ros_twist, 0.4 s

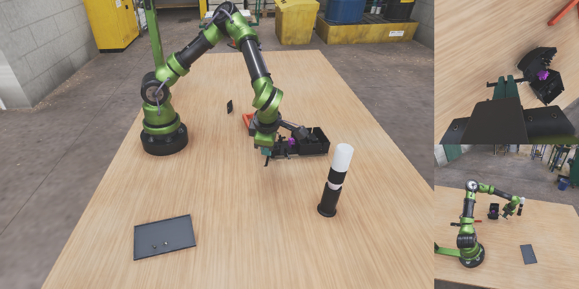R 350 -173 94, 9 34 -93, 27 90 35, 5. Camera 260 -793 579, -7 80 -60, 100 5 -5

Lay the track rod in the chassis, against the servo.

twist: {linear: {x: 0.090, y: 0.145, z: 0.005}, angular: {x: -0.46, y: -1.05, z: 0.28}}
gripper: {position: 0.000}
